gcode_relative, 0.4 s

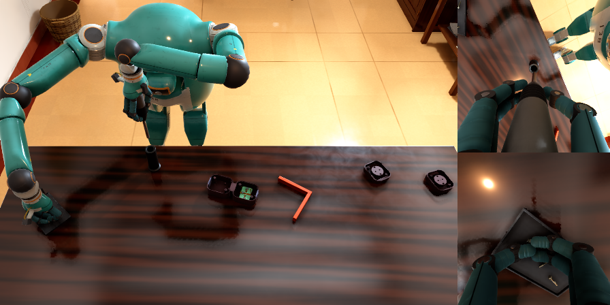R 598 -365 761, 0 0 -100, -5 -100 0, 0, tips 0 -6 128, 12 4 130, -12 4 130. L 364 -36 1051, 0 -1 -100, -87 50 0, 24, tips 0 22 145, 12 -18 145, -12 -20 146. Base. Camera 1258 241 1935, -64 1 -77, 0 100 1

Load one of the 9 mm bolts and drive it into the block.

T2 G91 G1 X0.0 Y0.0 Z0.0 A0.0 B0.0 C0.0 S9.3
